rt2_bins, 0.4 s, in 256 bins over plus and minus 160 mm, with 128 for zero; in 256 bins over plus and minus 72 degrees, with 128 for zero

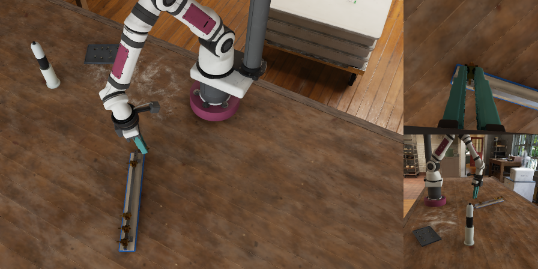R 306 -79 834, -9 15 -99, 73 68 3, 10. Camera 763 382 1848, -48 -27 -84, -49 87 -1

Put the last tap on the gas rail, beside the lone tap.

0 136 105 123 128 131 107 255
